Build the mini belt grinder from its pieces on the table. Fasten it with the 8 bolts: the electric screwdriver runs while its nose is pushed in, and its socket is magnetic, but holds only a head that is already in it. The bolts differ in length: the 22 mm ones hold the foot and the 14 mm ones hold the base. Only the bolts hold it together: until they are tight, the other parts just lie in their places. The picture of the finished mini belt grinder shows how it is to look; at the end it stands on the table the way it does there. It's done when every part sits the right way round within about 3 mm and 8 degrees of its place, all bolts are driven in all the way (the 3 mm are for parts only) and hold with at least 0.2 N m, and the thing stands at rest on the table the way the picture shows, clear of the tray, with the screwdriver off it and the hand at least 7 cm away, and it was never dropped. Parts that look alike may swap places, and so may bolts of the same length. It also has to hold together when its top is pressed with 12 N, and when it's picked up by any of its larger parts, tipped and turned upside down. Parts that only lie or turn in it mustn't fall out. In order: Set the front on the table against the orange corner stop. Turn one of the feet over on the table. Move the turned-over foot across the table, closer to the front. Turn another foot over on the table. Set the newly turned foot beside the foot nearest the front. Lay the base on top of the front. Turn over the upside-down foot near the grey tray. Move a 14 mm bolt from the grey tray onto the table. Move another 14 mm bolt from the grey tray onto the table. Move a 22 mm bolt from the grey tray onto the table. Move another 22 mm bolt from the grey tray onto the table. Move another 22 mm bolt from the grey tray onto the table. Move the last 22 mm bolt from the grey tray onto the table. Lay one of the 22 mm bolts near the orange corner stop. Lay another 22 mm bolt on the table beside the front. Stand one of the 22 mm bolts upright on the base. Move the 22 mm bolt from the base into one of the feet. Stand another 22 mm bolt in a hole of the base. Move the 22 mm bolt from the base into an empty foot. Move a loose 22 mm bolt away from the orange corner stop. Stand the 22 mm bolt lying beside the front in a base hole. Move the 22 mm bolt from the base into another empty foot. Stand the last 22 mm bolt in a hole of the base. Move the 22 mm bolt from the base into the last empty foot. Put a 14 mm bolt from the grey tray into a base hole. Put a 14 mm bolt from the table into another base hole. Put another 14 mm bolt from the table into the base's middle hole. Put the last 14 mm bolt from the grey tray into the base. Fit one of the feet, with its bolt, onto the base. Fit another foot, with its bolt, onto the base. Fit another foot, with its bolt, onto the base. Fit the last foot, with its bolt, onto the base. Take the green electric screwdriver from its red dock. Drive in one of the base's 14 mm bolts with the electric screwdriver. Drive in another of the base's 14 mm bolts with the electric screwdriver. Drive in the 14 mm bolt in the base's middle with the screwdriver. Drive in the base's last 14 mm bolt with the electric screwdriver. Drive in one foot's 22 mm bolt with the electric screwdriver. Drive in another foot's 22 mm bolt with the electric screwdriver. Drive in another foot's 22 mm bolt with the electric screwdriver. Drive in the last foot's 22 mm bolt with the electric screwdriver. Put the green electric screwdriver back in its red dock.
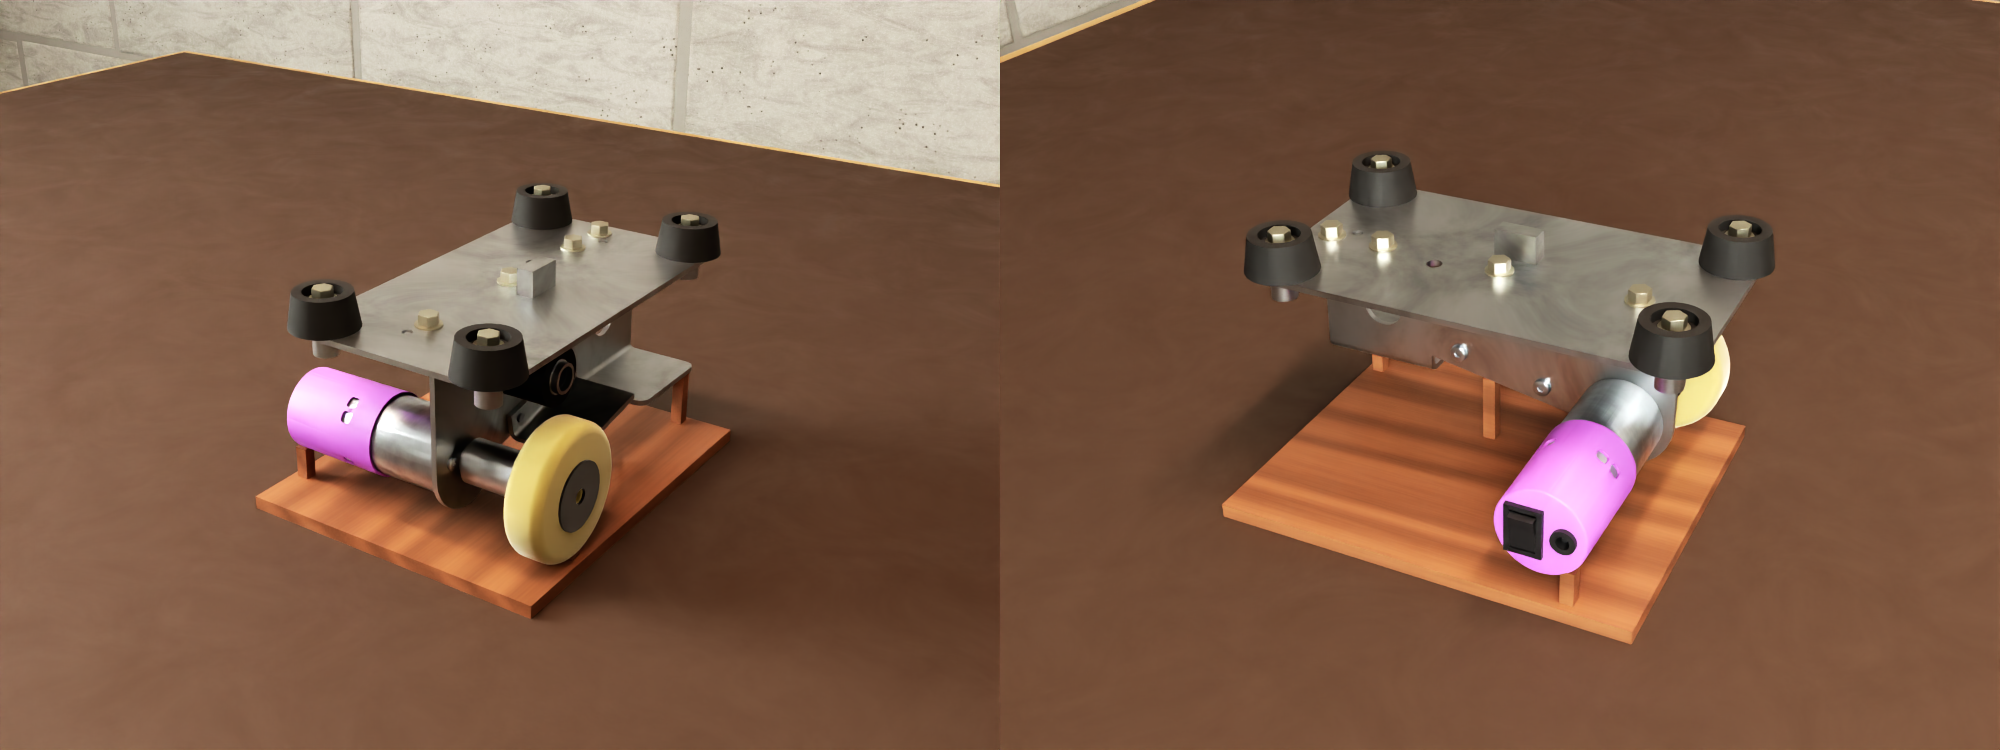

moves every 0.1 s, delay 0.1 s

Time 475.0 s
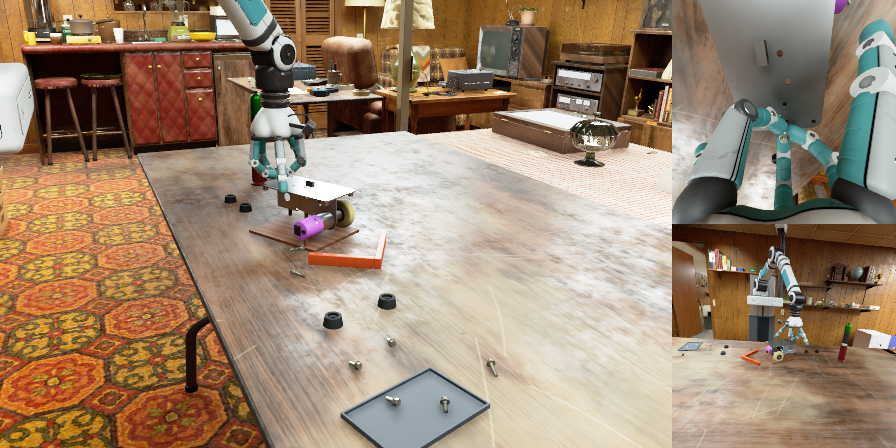C520 R468585547500600500401500511002t500493632i606466635m506507632r494507633l395466636e423451489

R500494498i494502504
R500494498i495501503l503501502
Ri495502503l504501502
hold
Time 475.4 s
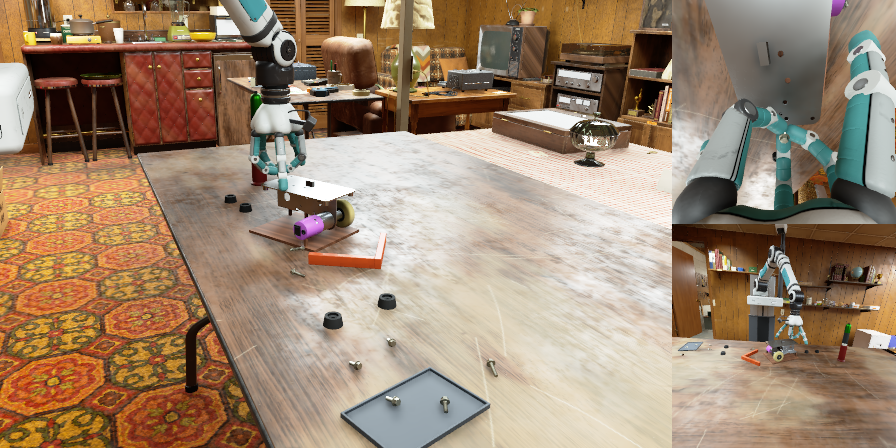C520 R469583547500600500401500511002t500493632i598468640m506507632r494507633l401468640e422450489

R499499499i496501502
Rl503501501
Rm499498498l502501501
hold
hold
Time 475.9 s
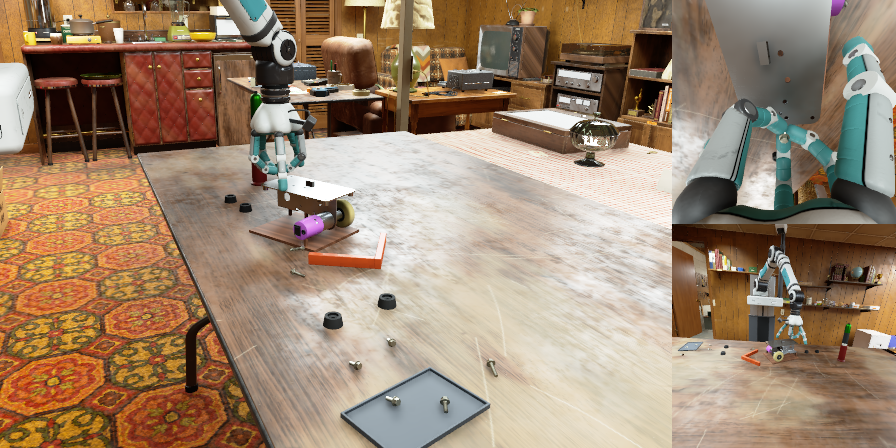C520 R468583547500600500401500511002t500493632i594469643m506507632r494507633l406469643e422450488

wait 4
Rm498498498r503497497l499500500
R499495500t500508494i502500499m495494495r505494494l497499499
R497491501t500513489i501500499m492491491r508490489l499499499
R490492507500501500500t500514488i499501501m492489490r509488488l502501501
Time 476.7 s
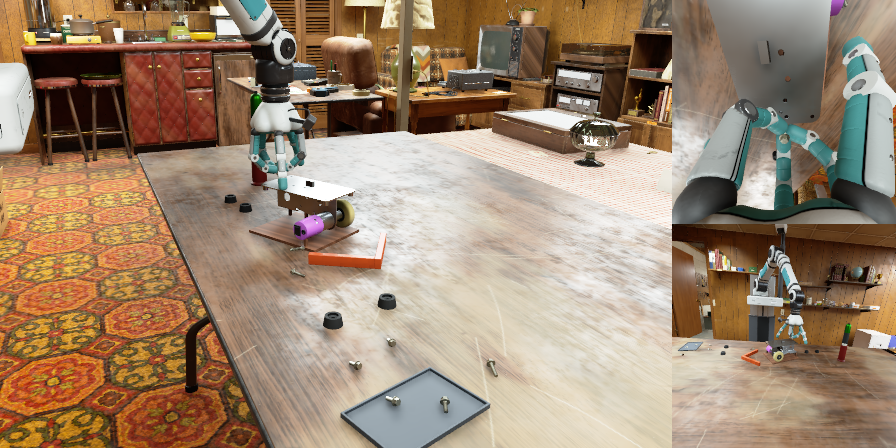C520 R468582548500600500401500511001t500493632i594469642m506507632r494507632l404469642e422450488

R482496515500503500500i496501502
R475499523500504500500l504501502
R470501529500504500500i496501502l504501502
R470508528500505500500
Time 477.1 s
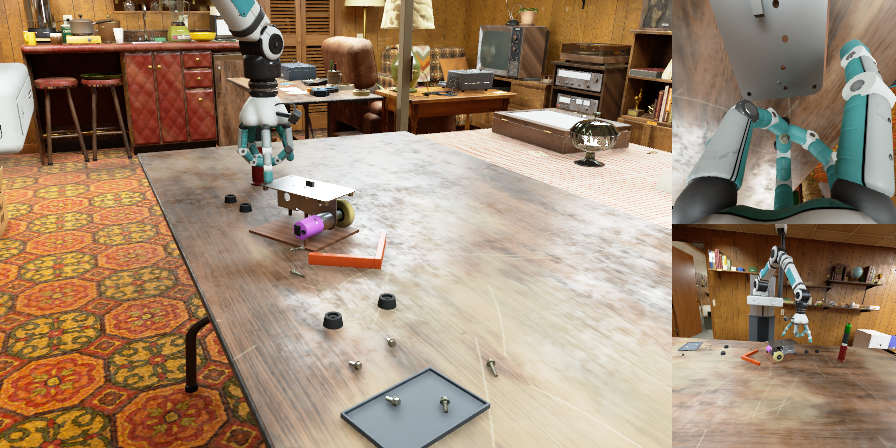C520 R460581555500600500401500515000t500494632i592470644m506507632r494507632l408470644e418449491

R472517524500505501500
R477527518501505501500
R482535515501505500500
R487534512501504500500i499500500m491489490l501500500
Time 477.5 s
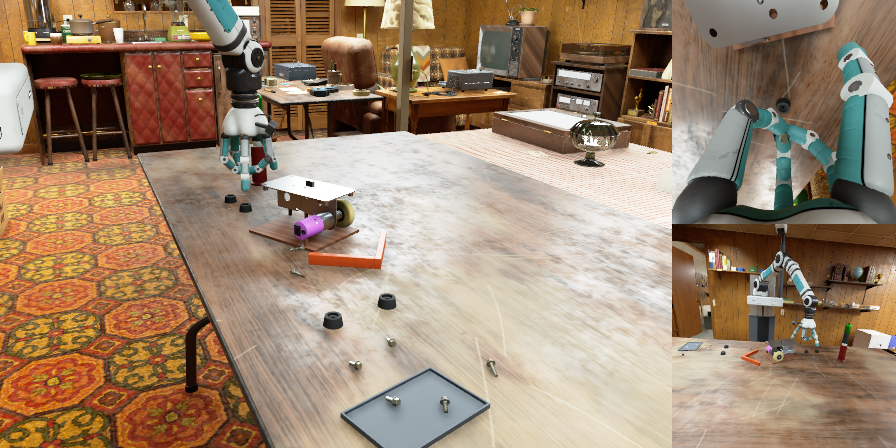C520 R449590565499600499403499523000t500494632i590471645m506507632r494507632l410471645e413456498

R489528511501504500500
R492519507
R494512504500502500500t500514487
R496505502
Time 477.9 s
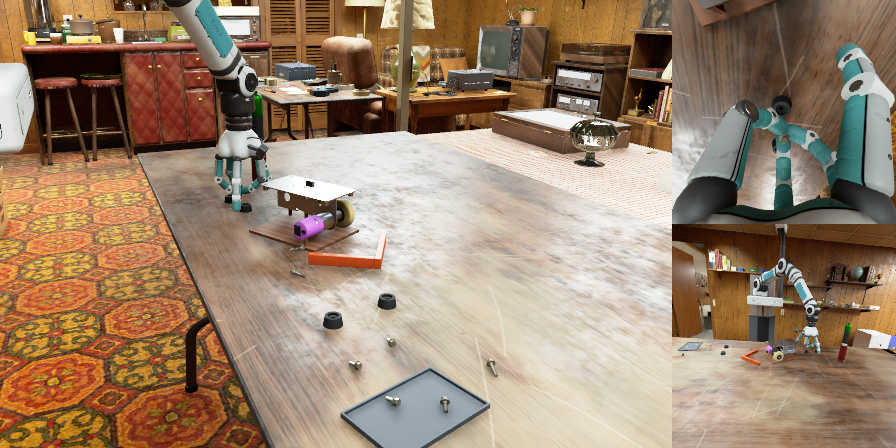C520 R445601570499600500404499527000t500494632i589471645m506507632r494507633l411471645e412467504

hold
hold
R500499499
hold
hold
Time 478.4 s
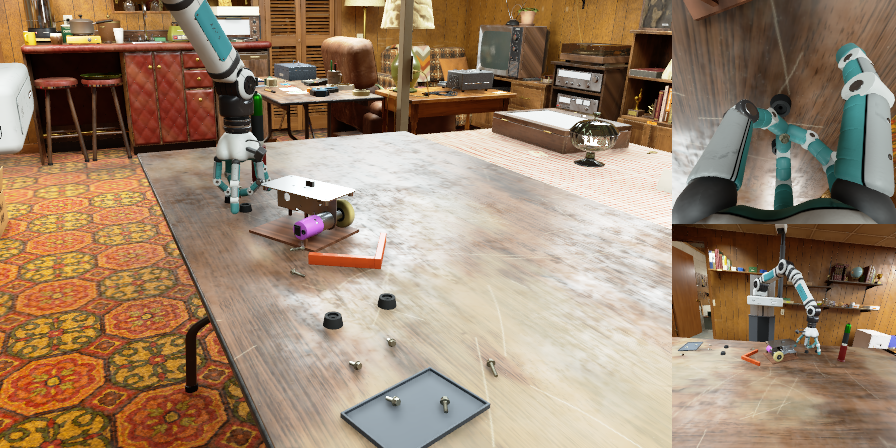C520 R444602570499600500404499528000t500494632i589471645m506507632r494507633l411471645e412468504

hold
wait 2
R500499498
R502500496
R505502495
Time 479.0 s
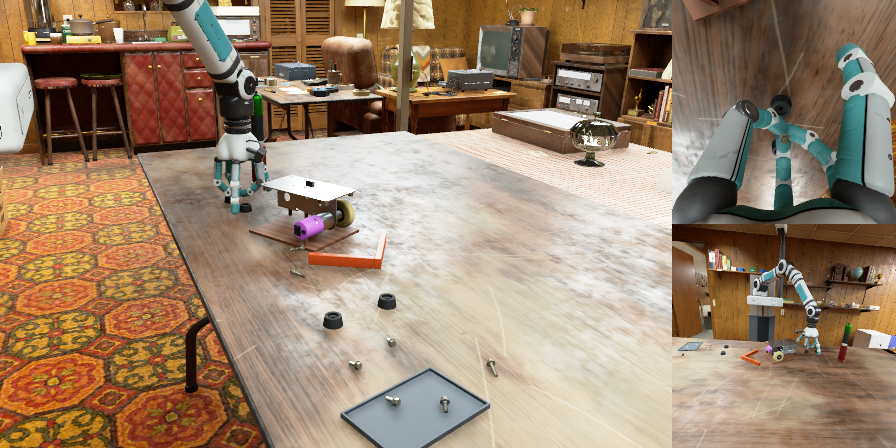C520 R444603570499600500404499528000t500494632i589471645m506507632r494507633l411471645e412468504

R507503494r510489487
R507504494
R505504496
R502503498
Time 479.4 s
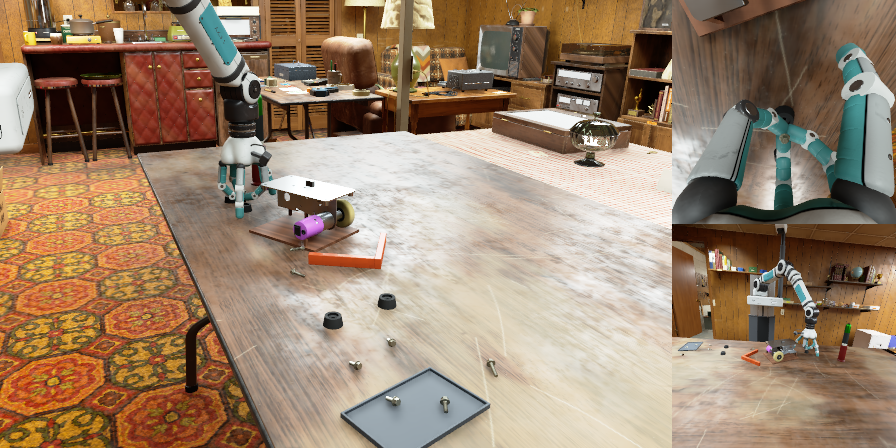C520 R447605568499600500404499528000t500494632i589471645m506507632r494507633l411471645e414469504

R500501499
hold
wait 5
R499500499
hold
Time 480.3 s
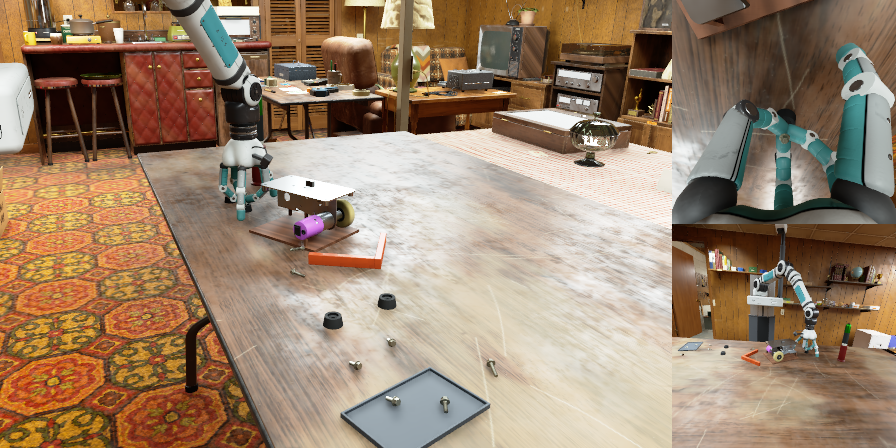C520 R447605568499600500404499528000t500494632i589471645m506507632r494507633l411471645e414470504

R500500499m491490489
hold
R500500498
hold
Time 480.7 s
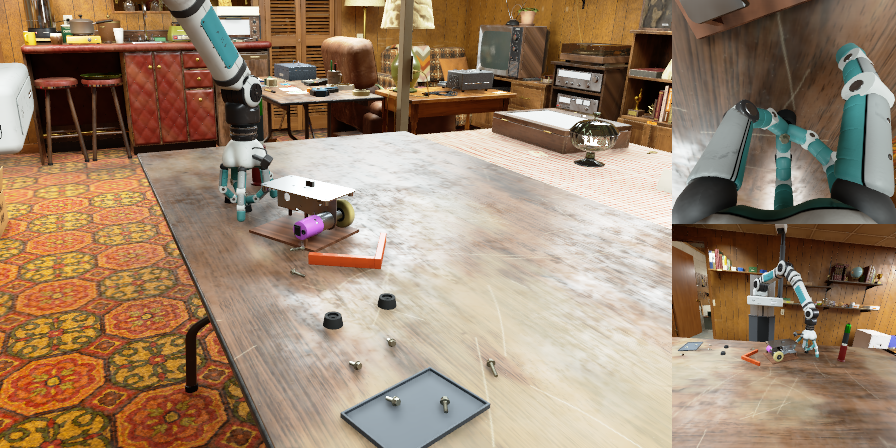C520 R448606568499600500404499528000t500494632i589471645m506507632r494507632l411471645e414471504

hold
R499499499t500513488
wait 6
R500499499
hold
R500500499
hold
R499500498
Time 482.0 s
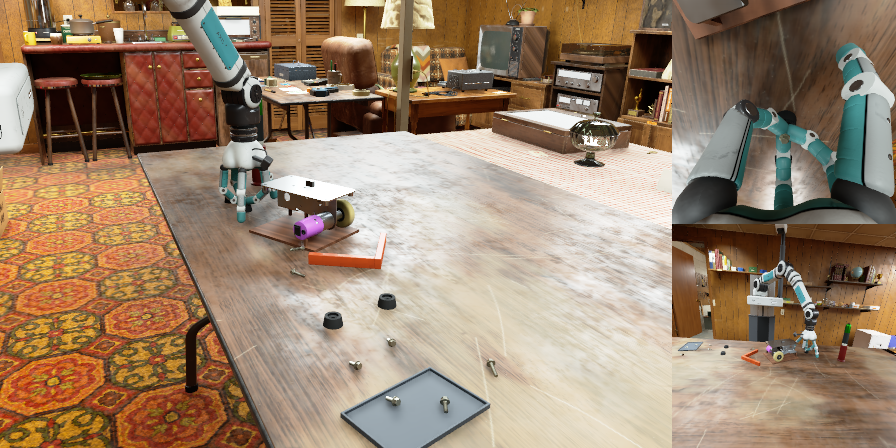C520 R448606568499600500404499528000t500494632i589471645m506507632r494507632l411471645e414471504

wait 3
Rr511489487
hold
hold
Rm491490490
hold
hold
R499498499
R498495499
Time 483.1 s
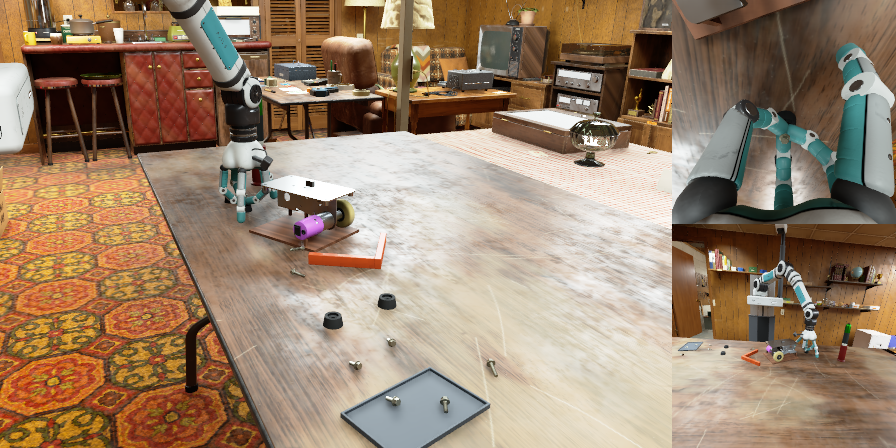C520 R447607568499600500404499528000t500494632i589471645m506507632r494507632l411471645e414471504

R499495500
R502497500
hold
hold
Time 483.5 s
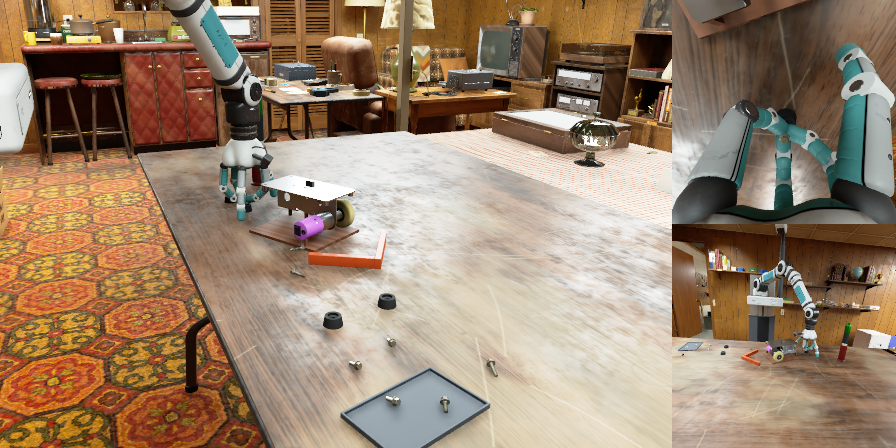C520 R448606568499600500404499528000t500494632i589471645m506507632r494507632l411471645e414471504

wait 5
R500500499
hold
R499500499
R499500499
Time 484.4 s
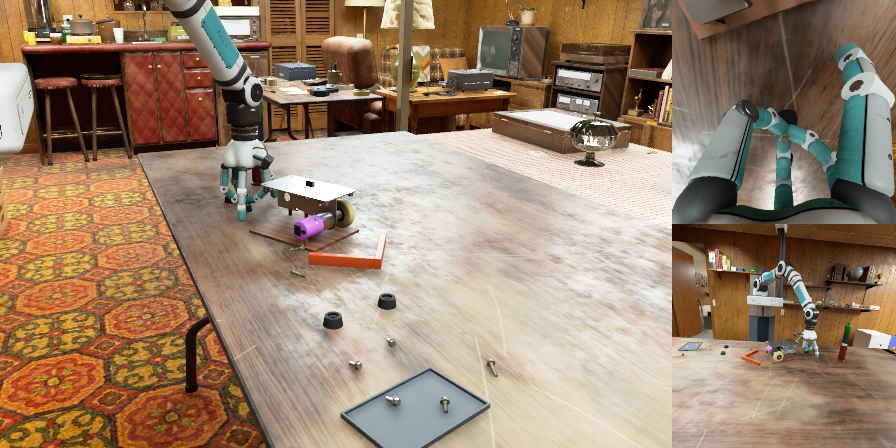C520 R448606568499600500404499528000t500494632i589471645m506507632r494507632l411471645e415471504

hold
hold
R500499499
R500500499
hold
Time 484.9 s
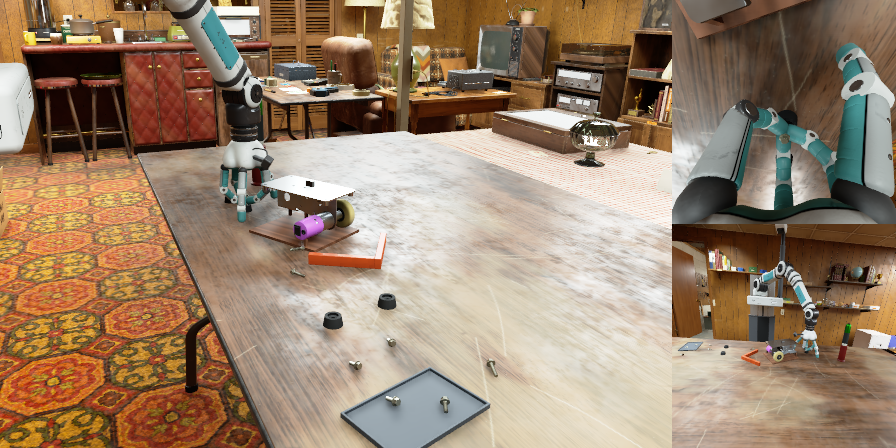C520 R448606568499600500404499528000t500494632i589471645m506507632r494507632l411471645e415471504

hold
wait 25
R500498498
R500497498
R498497498
